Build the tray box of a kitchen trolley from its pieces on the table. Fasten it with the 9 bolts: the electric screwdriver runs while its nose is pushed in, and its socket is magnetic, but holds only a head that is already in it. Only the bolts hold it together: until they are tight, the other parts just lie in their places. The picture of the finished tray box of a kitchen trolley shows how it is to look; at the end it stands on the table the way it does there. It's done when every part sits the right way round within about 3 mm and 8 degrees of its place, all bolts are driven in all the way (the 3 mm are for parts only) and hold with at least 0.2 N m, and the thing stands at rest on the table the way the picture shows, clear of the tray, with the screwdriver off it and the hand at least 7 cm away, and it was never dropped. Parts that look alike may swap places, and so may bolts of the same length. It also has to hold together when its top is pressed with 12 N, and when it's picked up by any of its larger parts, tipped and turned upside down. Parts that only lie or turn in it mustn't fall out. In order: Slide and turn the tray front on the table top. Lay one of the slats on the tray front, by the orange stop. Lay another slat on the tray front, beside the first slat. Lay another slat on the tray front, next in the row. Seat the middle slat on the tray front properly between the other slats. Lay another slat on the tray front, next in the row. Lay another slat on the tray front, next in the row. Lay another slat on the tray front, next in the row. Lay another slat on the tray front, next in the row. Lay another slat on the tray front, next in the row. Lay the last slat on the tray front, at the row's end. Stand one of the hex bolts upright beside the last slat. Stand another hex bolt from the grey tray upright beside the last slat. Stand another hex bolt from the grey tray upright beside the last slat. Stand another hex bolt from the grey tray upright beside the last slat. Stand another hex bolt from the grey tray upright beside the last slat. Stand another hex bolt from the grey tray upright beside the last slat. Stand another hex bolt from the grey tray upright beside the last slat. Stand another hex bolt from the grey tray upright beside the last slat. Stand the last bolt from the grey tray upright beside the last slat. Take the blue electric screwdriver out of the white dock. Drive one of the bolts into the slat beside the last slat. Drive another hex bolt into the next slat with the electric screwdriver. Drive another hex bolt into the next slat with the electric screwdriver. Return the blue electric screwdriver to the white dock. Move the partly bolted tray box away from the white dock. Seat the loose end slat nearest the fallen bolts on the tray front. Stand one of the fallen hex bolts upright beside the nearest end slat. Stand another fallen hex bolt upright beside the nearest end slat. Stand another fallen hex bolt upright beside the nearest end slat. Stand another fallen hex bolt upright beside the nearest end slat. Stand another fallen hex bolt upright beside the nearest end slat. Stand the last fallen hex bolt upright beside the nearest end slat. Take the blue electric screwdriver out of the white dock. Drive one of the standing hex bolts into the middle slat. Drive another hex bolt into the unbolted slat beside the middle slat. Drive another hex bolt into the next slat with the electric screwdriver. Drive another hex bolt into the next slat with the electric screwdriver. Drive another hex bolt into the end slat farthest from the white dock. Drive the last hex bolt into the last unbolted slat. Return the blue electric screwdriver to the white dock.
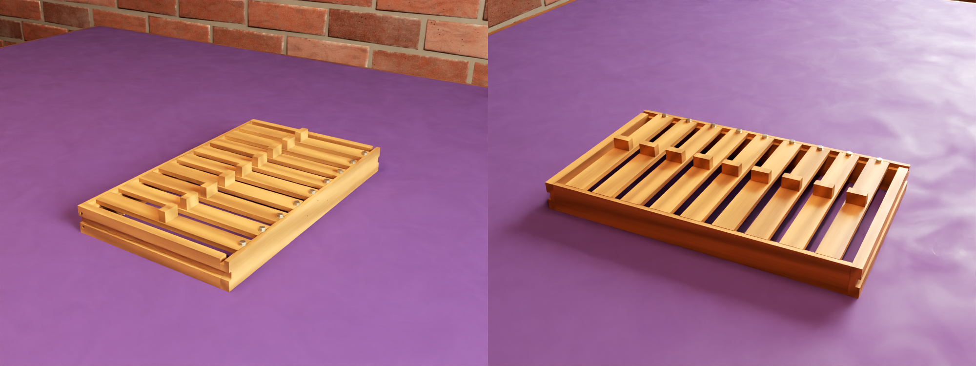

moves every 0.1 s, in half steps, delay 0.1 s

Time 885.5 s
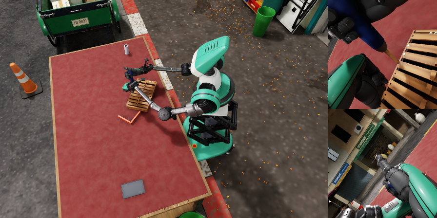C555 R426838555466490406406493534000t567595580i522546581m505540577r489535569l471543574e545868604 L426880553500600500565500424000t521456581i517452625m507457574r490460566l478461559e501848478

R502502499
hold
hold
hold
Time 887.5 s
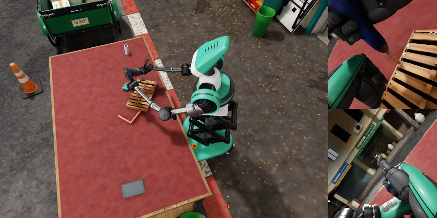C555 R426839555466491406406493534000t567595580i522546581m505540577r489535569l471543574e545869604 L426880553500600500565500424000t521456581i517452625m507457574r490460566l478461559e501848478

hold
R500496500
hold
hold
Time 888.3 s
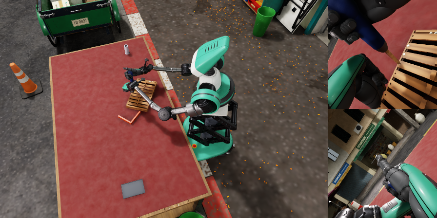C555 R426839555466490406406493534000t567595580i522546581m505539577r489535569l471543574e545868604 L426880553500600500565500424000t521456581i517452625m507457574r490460566l478461559e501848478

R503504498
hold
hold
hold
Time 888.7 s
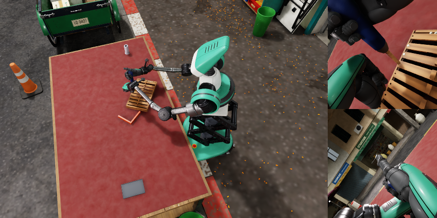C555 R426839555466490406406493534000t567595580i522546581m505539577r489535569l471543574e546869604 L426880553500600500565500424000t521456581i517452625m507457574r490460566l478461559e501848478

hold
hold
hold
hold
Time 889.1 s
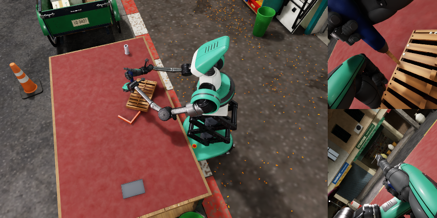C555 R426839555466491406406493534000t567595580i522546581m505539577r489535569l471543574e546869604 L426880553500600500565500424000t521456581i517452625m507457574r490460566l478461559e501848478

R500498500
R500496500
R501494502
hold
R501494502
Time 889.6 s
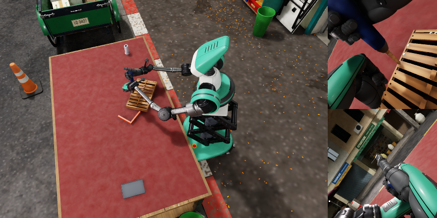C555 R426839555466491406406493534000t567595580i522546581m505539577r489535569l471543574e545869604 L426880553500600500565500424000t521456581i517452625m507457574r490460566l478461559e501848478

hold
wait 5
R500500500
R501504502
R503504501
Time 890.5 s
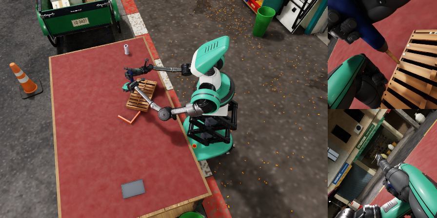C555 R426839555466490406406493534000t567595580i522546581m505539577r489535569l471543574e545869604 L426880553500600500565500424000t521456581i517452625m507457574r490460566l478461559e501848478

hold
hold
R500500500
hold
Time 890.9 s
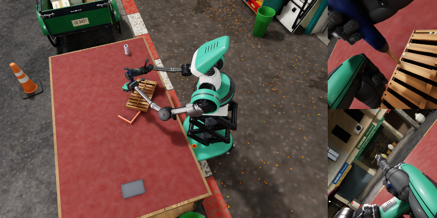C555 R426839555466490406406493534000t567595580i522546581m505539577r489535569l471543574e546869604 L426880553500600500565500424000t521456581i517452625m507457574r490460566l478461559e501848478

hold
hold
R500502500
R501504497
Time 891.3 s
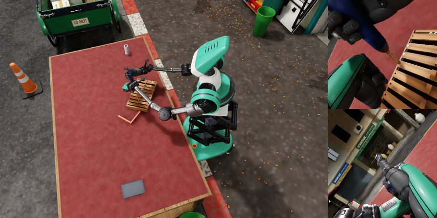C555 R426839555466490406406493534000t567595580i522546581m505539577r489535569l471543574e546869604 L426880553500600500565500424000t521456581i517452625m507457574r490460566l478461559e501848478

hold
R499506498
R499506498
hold
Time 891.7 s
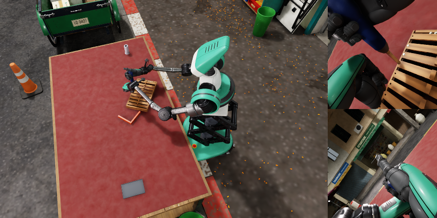C555 R426840555466491406406493534000t567595580i522546581m505539577r489535569l471543574e546869604 L426880553500600500565500424000t521456581i517452625m507457574r490460566l478461559e501848478

R500506500
hold
R499506498
hold
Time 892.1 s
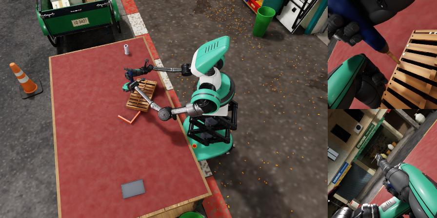C555 R426840555466491406406493534000t567595580i522546581m505539577r489535569l471543574e546869604 L426880553500600500565500424000t521456581i517452625m507457574r490460566l478461559e501848478

hold
R500508500
hold
hold
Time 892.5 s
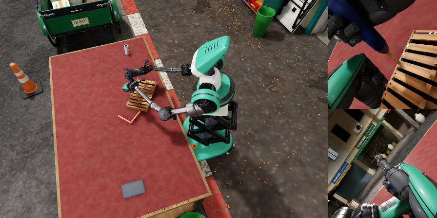C555 R426840554466491406406493534000t567595580i522546581m505539577r489535569l471543574e545869604 L426880553500600500565500424000t521456581i517452625m507457574r490460566l478461559e501848478

hold
hold
hold
R501508497
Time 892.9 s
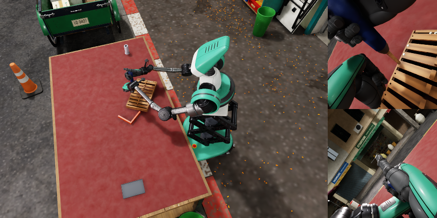C555 R426840554466491406406493534000t567595580i522546581m505539577r489535569l471543574e545869603 L426880553500600500565500424000t521456581i517452625m507457574r490460566l478461559e501848478

hold
Rr500501496
R500506500
hold
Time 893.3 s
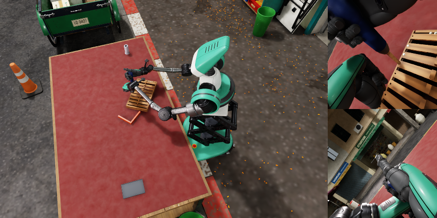C555 R426840554466492406406493534000t567594580i522546581m505539577r489535568l471543574e546869603 L426880553500600500565500424000t521456581i517452625m507457574r490460566l478461559e501848478

hold
hold
hold
hold
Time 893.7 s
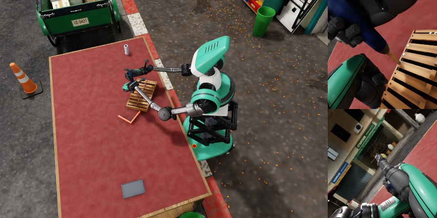C555 R426840554466492406406493534000t567594580i522546581m505539577r489535568l471543574e546869603 L426880553500600500565500424000t521456581i517452625m507457574r490460566l478461559e501848478

hold
Re505520444
hold
R499508498m500501494
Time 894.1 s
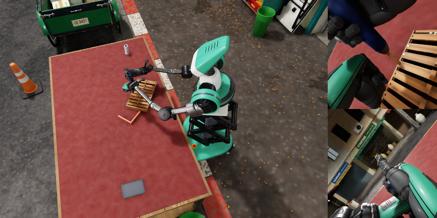C555 R426840554466491406406493534000t567594580i522546581m505539577r489535568l471543574e546870599 L426880553500600500565500424000t521456581i517452625m507457574r490460566l478461559e501848478

R500508500
R500508500
R500508500
hold
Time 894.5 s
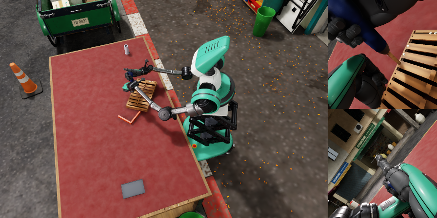C555 R426841554466492406406493534000t567594580i522546581m505539577r489535568l471543574e546871597 L426880553500600500565500424000t521456581i517452625m507457574r490460566l478461559e501848478

R500510500
hold
hold
hold
